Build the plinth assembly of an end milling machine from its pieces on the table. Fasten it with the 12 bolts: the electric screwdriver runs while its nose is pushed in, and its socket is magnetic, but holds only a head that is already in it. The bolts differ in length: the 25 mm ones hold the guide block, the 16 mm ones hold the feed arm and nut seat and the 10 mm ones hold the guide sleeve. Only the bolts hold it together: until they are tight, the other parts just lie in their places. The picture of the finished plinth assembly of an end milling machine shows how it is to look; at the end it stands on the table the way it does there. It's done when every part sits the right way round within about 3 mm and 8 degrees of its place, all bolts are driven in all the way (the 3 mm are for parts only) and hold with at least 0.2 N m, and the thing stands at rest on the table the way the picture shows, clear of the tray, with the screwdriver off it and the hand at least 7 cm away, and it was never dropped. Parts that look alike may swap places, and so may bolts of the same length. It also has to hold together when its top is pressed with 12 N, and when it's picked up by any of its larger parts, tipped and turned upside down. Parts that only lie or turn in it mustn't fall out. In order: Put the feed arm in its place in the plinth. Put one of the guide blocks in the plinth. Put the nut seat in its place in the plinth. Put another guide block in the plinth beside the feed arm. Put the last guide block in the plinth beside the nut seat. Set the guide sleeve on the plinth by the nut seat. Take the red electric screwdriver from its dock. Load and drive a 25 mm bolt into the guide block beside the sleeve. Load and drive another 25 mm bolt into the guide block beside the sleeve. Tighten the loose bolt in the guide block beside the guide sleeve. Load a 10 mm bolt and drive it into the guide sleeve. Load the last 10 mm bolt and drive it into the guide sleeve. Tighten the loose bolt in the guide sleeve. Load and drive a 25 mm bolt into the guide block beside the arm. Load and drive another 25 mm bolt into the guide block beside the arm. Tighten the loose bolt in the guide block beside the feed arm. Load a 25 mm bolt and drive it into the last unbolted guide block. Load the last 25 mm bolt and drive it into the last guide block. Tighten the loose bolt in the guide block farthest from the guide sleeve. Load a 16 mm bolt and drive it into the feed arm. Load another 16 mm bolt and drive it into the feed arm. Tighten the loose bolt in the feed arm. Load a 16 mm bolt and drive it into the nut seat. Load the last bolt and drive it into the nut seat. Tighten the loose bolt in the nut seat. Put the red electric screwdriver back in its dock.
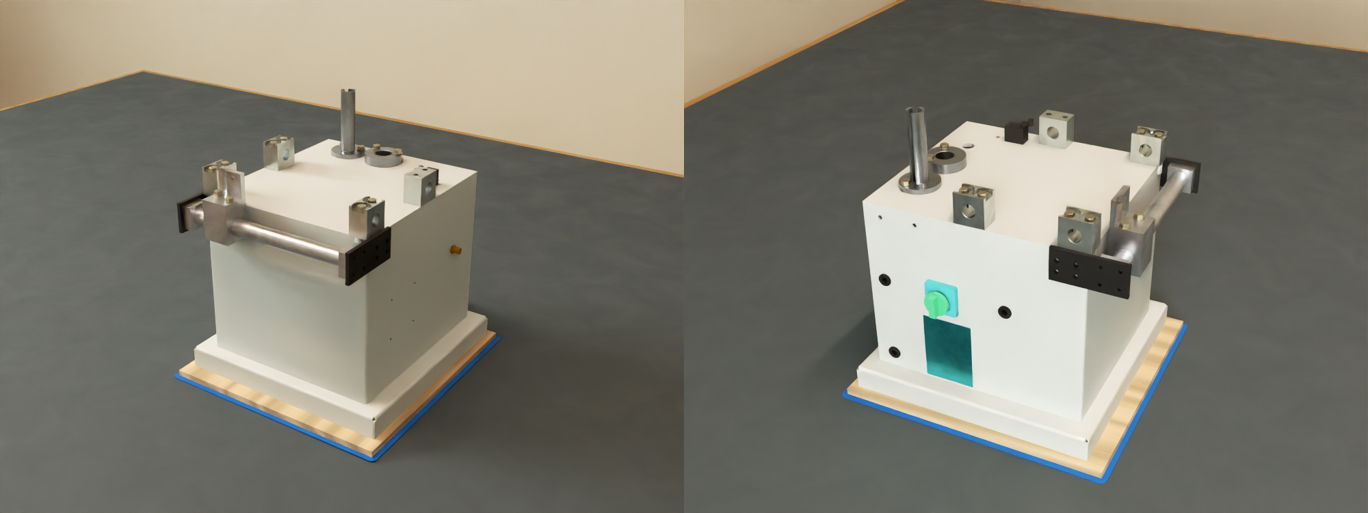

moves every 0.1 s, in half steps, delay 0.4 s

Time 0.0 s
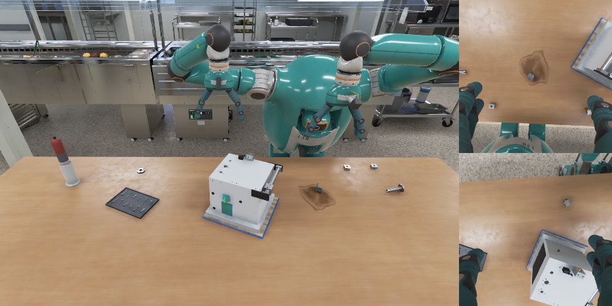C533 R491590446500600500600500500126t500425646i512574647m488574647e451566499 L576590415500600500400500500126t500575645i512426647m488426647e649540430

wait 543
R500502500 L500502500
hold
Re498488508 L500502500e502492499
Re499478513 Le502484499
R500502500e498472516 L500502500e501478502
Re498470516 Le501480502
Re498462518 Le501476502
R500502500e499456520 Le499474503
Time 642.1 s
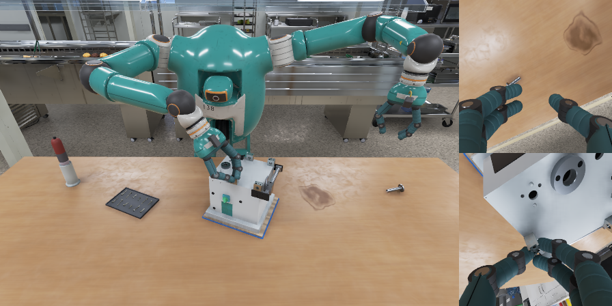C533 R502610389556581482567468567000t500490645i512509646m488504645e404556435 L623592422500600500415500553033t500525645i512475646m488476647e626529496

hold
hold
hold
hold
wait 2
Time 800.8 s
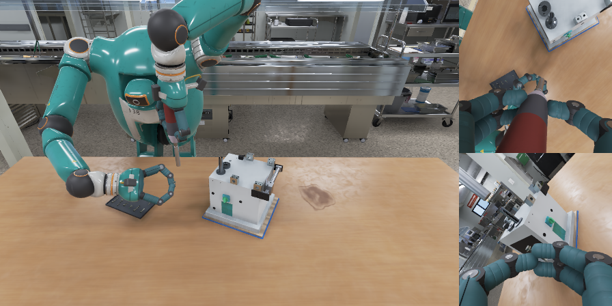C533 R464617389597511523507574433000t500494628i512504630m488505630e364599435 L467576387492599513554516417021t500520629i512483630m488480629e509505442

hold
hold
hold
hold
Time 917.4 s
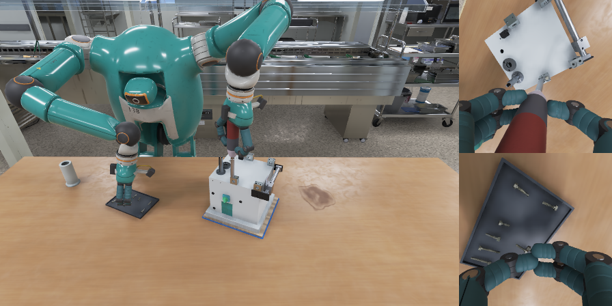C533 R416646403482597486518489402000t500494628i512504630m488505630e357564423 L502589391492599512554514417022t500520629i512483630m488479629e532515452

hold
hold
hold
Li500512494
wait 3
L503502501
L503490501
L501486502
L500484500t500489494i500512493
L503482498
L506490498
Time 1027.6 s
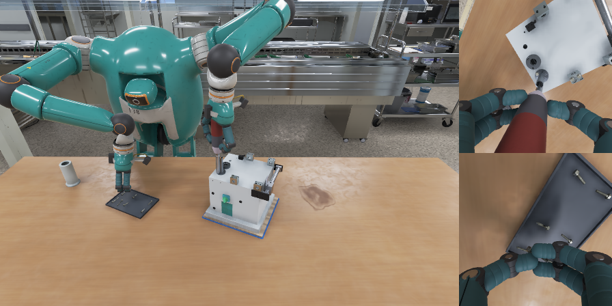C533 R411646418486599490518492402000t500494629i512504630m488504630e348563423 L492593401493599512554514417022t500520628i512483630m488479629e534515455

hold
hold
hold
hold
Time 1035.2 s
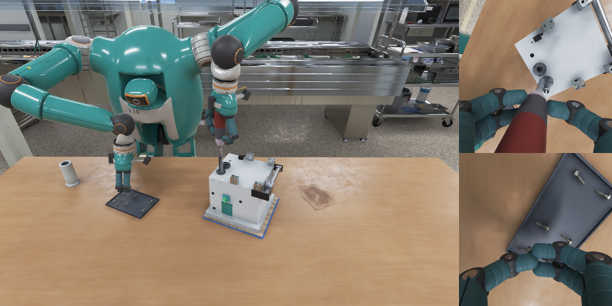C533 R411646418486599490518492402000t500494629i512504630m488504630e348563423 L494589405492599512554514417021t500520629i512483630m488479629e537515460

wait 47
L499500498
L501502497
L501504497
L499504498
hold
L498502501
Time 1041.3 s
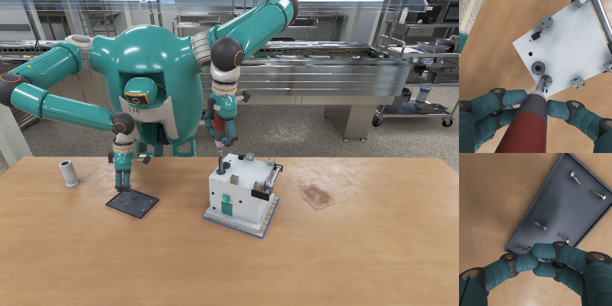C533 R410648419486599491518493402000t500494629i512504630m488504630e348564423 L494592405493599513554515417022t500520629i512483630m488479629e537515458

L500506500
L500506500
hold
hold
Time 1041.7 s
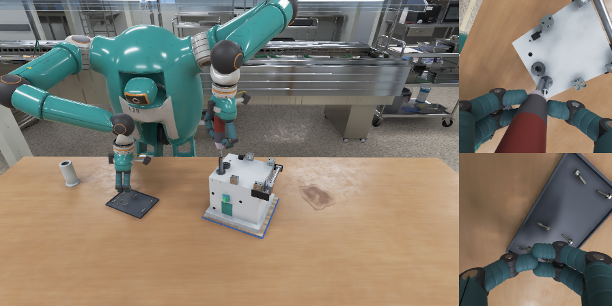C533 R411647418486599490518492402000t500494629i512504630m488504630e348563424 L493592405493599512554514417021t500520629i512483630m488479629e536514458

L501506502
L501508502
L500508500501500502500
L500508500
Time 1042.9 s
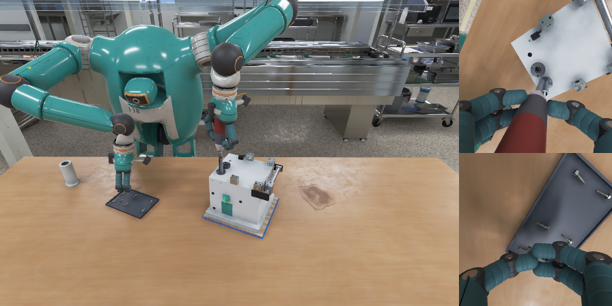C533 R411646418486599490518492402000t500494629i512504630m488504630e348563424 L494593405492599513554515417022t500520629i512483630m488479629e536515458

L500500500500500500500
hold
hold
L502504499
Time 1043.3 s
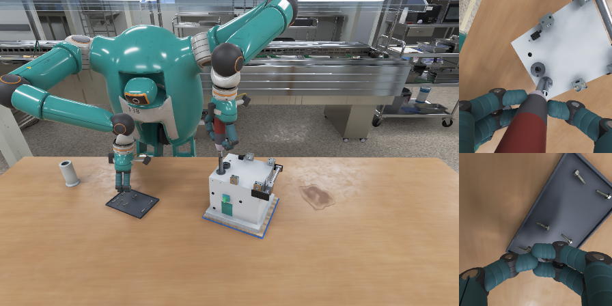C533 R411646418486599490518492402000t500494629i512504630m488504630e348563424 L494593405492599513554515417022t500520629i512483630m488479629e536515458

hold
hold
hold
hold
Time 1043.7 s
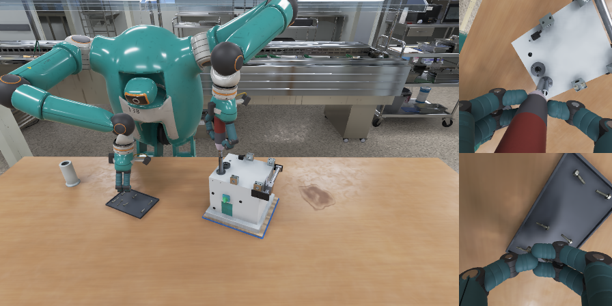C533 R411646418486599490518492402000t500494629i512504630m488504630e348563424 L494593405492599513554515417022t500520629i512483630m488479629e536515458

L500504500
hold
hold
hold
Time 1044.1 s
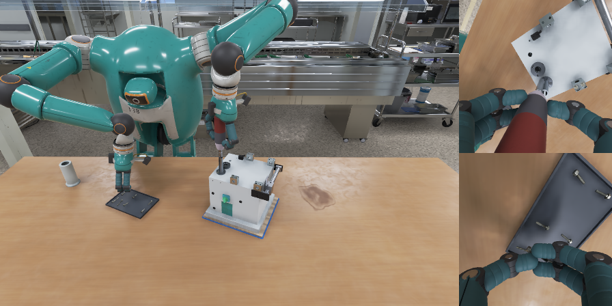C533 R411646418486599490518492402000t500494629i512504630m488504630e348563424 L494593405492599513554515417022t500520629i512483630m488479629e536515458

hold
hold
hold
hold
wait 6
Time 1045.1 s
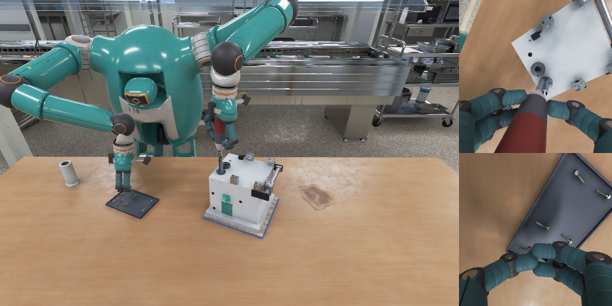C533 R411646418486599490518492402000t500494629i512504630m488504630e348563424 L494593405492599513554515417022t500520629i512483630m488479629e536515458

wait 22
Lt500488494
hold
hold
hold
hold
hold
hold
hold
hold
hold
R502500499
R510494493502504489500 L502498499
R524486486504510478500 L502492499
R541476475509520460500 L501484502
R559464465515528444500 L498472504
R567460460521530435500 L494462509
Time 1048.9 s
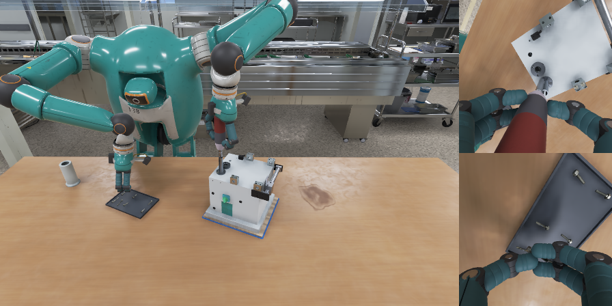C533 R411646418486599490518492402000t500494629i512504630m488504630e348563424 L494593405492599513554515417022t500520629i512483630m488479629e536515458

R572462457526530432500 L490462514
R573462454532530433500 L474464515
R571460452535528433500 L453466510
R573462454538526434500 L435468496
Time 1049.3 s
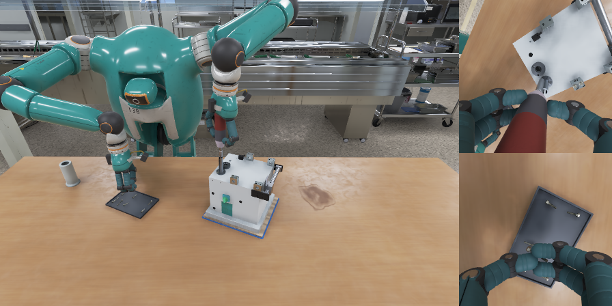C533 R422640412519598498500498400000t500494629i512504630m488504630e338567426 L494588405492599512554515417022t500520629i512483630m488479630e537513460

R573464454541524436500 L425470481e450474461
R574464455544518437500 L427478462
R575464457545514438500 L436484447
R573470461546510443500 L452492436
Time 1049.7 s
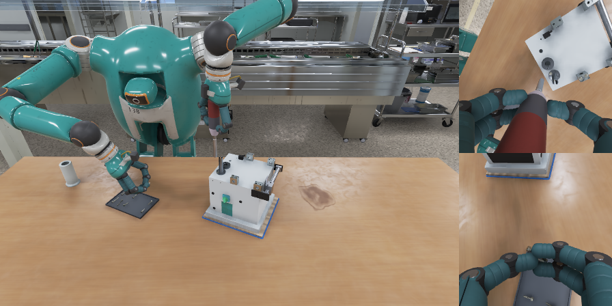C533 R439631403564576511484526405000t500494628i512504630m488504630e336581431 L486581408492599512554515417022t500520629i512483630m488479630e534510458

R569468463544508447500 L466492431
R558474471536504457500 L478496442
R542484479527502468500 L485498457
R523492487515502483500 L495500474
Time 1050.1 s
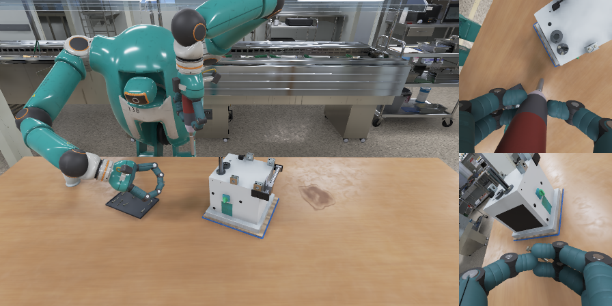C533 R453623395589541519491558419000t500494628i512504630m488504630e347593435 L473577400493599513554515417022t500520629i512483630m488479630e524507450

hold
R502500499502500499500
R501500502500500500500
hold
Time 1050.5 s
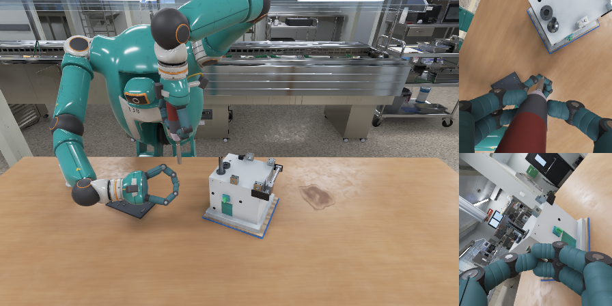C533 R466616388597502522513578439000t500494628i512504630m488504630e372597437 L467576387492599513554515417021t500520629i512483630m488479630e513510441

R497502499 L500498500
hold
hold
hold
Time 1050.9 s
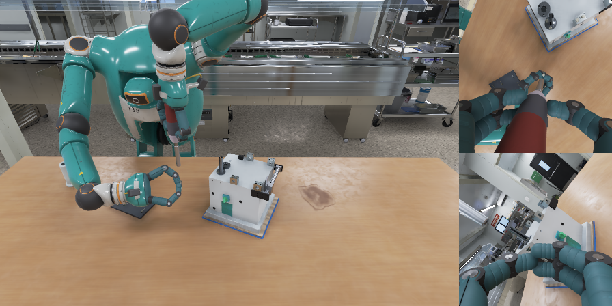C533 R467616388598500522514579440000t500494628i512504630m488504630e372597437 L467576387492599513554515417021t500520629i512483630m488479630e513510441

Lt500488493
hold
hold
hold
hold
hold
hold
hold
hold
Li500511494
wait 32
L500500500500502500500
L500504500500510500500
L499512498500522500500
L499520498500536500500
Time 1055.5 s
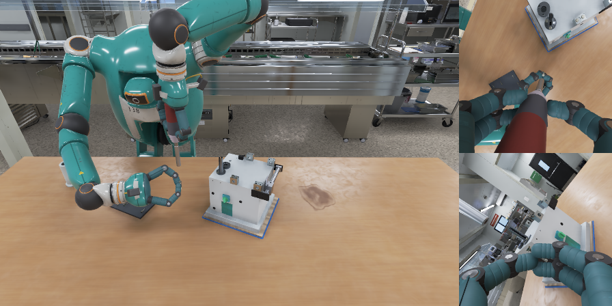C533 R467616388598501522513579440000t500494628i512504630m488504630e372597437 L467576387492599513554515417021t500520629i512483630m488479630e513510441

L499526498500546500500e489512488
Re497504499 L498528497500548500500
L496524498500544500500
L498524501502534499500e493512490
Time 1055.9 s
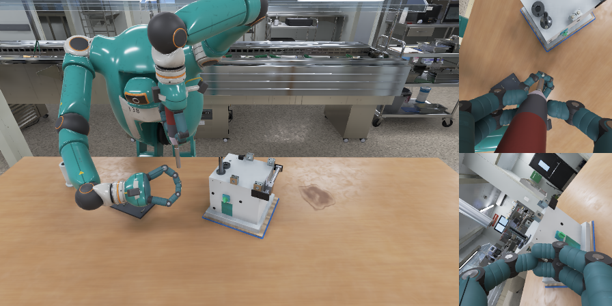C533 R467616388598501522513579440000t500494628i512504630m488504630e372597437 L467579387494599514540515410021t500520629i512483630m488479630e512512440

Re499498498 L499502498498522501500
hold
L501506502
hold
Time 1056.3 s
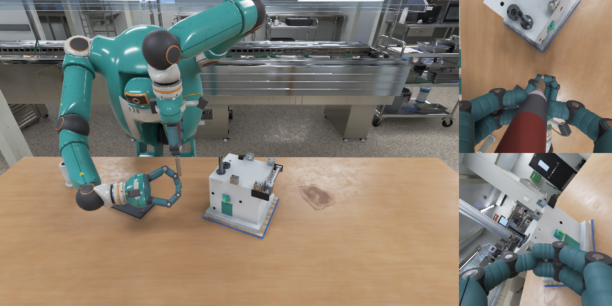C533 R467616387598501522513579440000t500494628i512504630m488504630e372598437 L467585386499599515510515402021t500520629i512483630m488479630e511515437

L500498500500500500500
hold
L500498500
hold
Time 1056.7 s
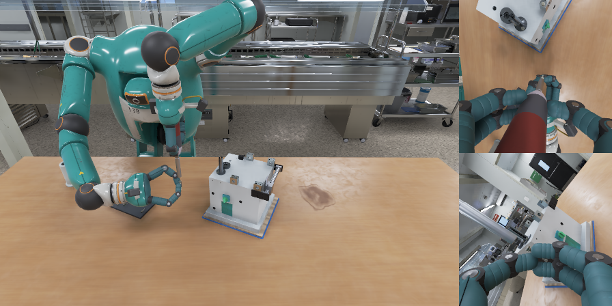C533 R467616388598501522513579440000t500494628i512504630m488504630e371598436 L467585386499599515506515401021t500520629i512483630m488479630e511515437

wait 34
L500502500
L500508500500498500500
L500512500
L500512500
L500510500
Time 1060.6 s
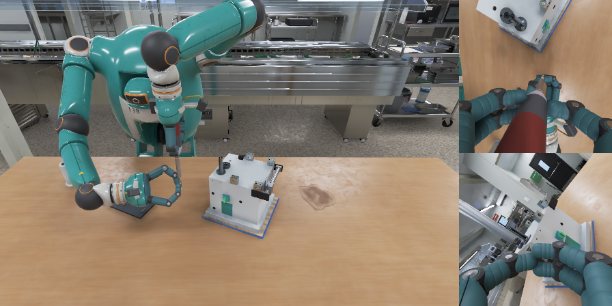C533 R467616388598501522513579440000t500494628i512504630m488504630e371598436 L467585386499599515506515401021t500520629i512483630m488479630e511515437

L500508500
L500504500
L500502500
L498502501500496500500
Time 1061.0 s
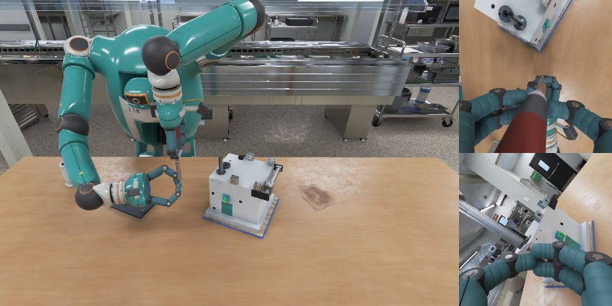C533 R467616388598501522513579440000t500494628i512504630m488504630e371598436 L467588386499599515506515401021t500520629i512483630m488479630e511516436

L498502501500490500500
L500500500500500500500
L501500497500518500500
L499500498500510500500
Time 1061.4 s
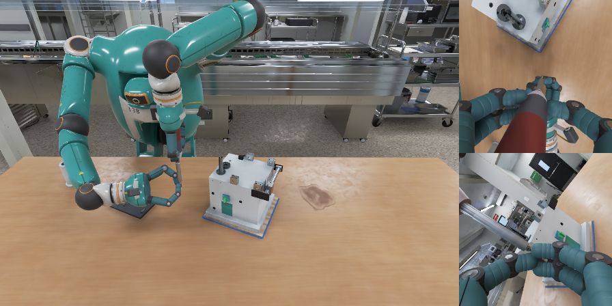C533 R467616388598501522513579440000t500494628i512504630m488504630e371598436 L467589386499599515506515401021t500520629i512483630m488479630e511517436

L499500503500486500500
L501500504500488500500
L504500502500512500500
hold
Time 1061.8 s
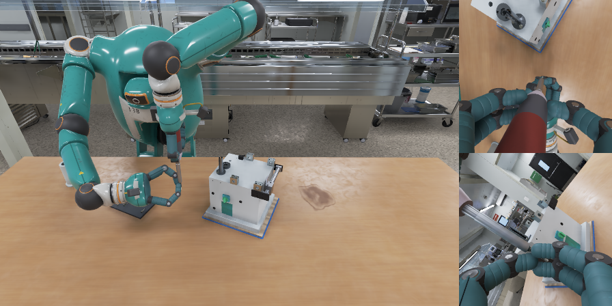C533 R467616388598501522513579440000t500494628i512504630m488504630e371598437 L467589386500599515503515401021t500520629i512483630m488479630e511517436

L502502499500494500500e496496501
R500498500e499500498 L499502498
Rm500499500 L499500498500502500500
L498508501
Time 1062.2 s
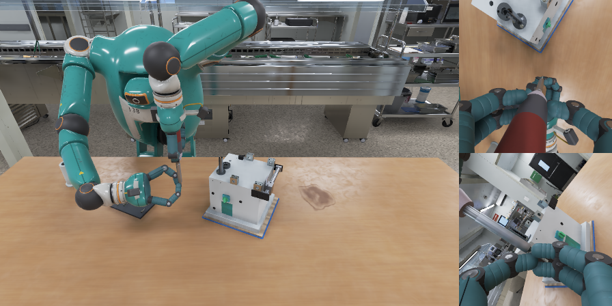C533 R467616388598501522513579440000t500494628i512504630m488504630e372598437 L467590386500599515503515401021t500520629i512483630m488479630e511517436

L500494500500498500500
Ri500498499 L499498503500494500500
L498502501500498500500
L500500500500502500500
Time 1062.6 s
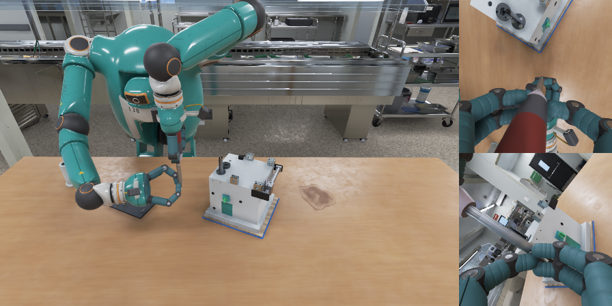C533 R467617388598501522513579440000t500494629i512504630m488504630e371598436 L467591386500599516505516401021t500520629i512483630m488479630e511518436

L499498498
L500494500
L498490501
L498488501
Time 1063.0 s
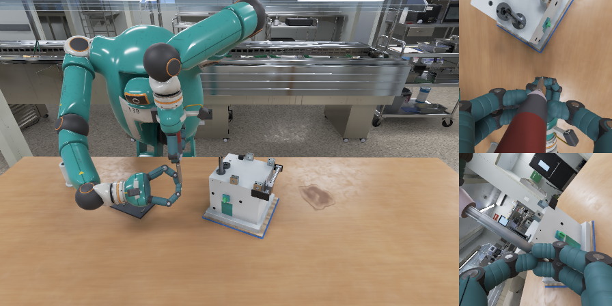C533 R467616388598501522513579440000t500494629i512504630m488504630e371598436 L467590386499599515507515401021t500520629i512483630m488479630e511517436

L500488500
L500490500
hold
L500496500
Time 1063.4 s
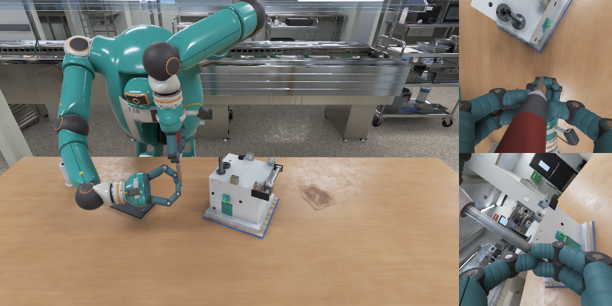C533 R467616388598500522513579440000t500494629i512504630m488504630e371598436 L467589386499599516506516401021t500520629i512483630m488479630e511517436

hold
hold
hold
hold
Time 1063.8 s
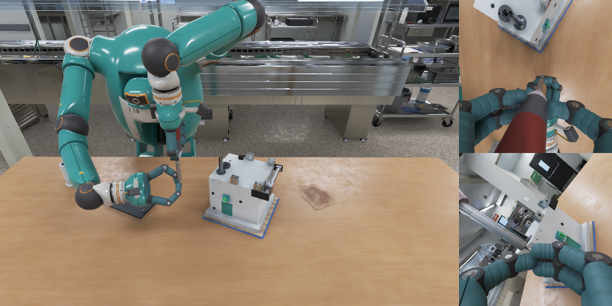C533 R467616388598500522513579440000t500494629i512503630m488504630e371598436 L467588386500599515506515401021t500520629i512483630m488479630e511517436

hold
hold
hold
hold
hold
hold
Lt500488492
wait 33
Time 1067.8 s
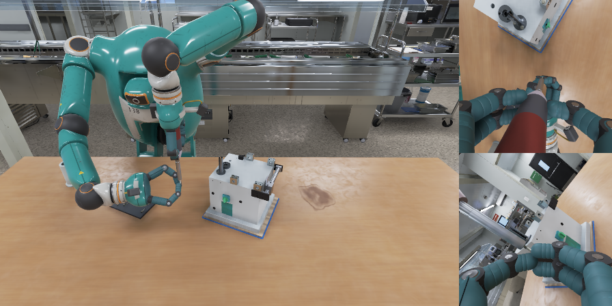C533 R467616388598501522513579440000t500494629i512504630m488504630e371598436 L467588386499599515506515401021t500519629i512483630m488479630e511516436

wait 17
Rt500500499i500501500m500501500 L500496500
R500502500t500499500i500502500m500502500 L500492500
Rt500489502i500512501m500512501 L500484500
Rt500493502i500508501m500509501 L500480500
Rt500490501i500511501m500510501 L500478500
Rt500499500i500503500m500503500 L500476500e496484505
R493502500t500492501i500509500m500508500e496502501 L513476498500496500500
R484508498t500498500i500501500m500501500 L529482497500492500500m500510496e515494512
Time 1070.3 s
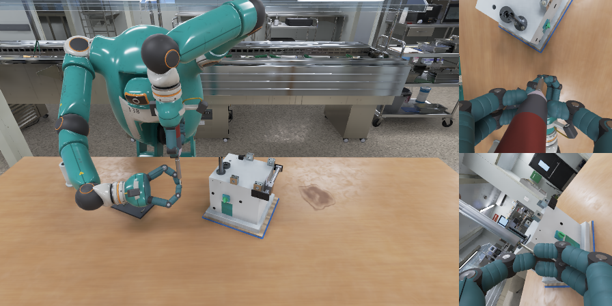C533 R467616388598501522513579440007t500487630i512511631m488511631e371598436 L467585386499599515506515401021t500519629i512483630m488479630e511516437

R472496497493500504500t500494500i500506500m500505500 L553472493497486499500
R458526506491500516500t500504499i500497500m500497500 L580500497502480499500
R441518508478498529500t500505498i500498499m500498499 L590490495500476500500
R431520522468494546500t500508497i500495498m500495498 L589488496498476501500
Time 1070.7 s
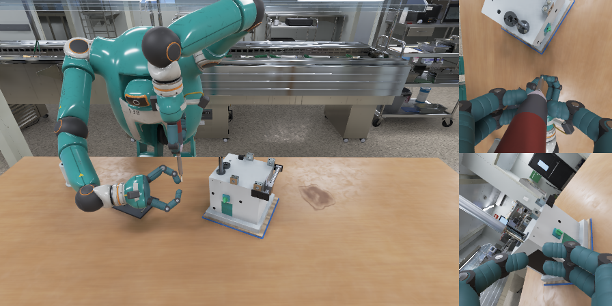C533 R465615387598500522514578439020t500481631i512518631m488518631e370598436 L469579385499599514509514401021t500519629i512483630m488479630e512512439

R420528532461492557500t500508496i500495497m500495497 L590494498500476500500
R415530535457488562500t500508496i500494497m500494497 L595494499500474500500
R414530536458484567500 L599494496500474500500
R415530535457480569500t500503499 L599494494502474499500e524504518
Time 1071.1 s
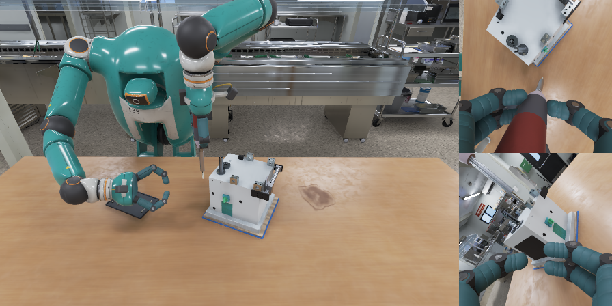C533 R456620389596519522502572431015t500484629i512517630m488516631e359599436 L485579385497599515523515404021t500519629i512483630m488479630e519514442

R416530537460474570500t500493504i500503503m500503503e469402475 L589494493502476499500
R416534537466472571500 L577496492500478500500
R416528532470470573500 L556500494499484498500
R416538537475470574500 L532524498
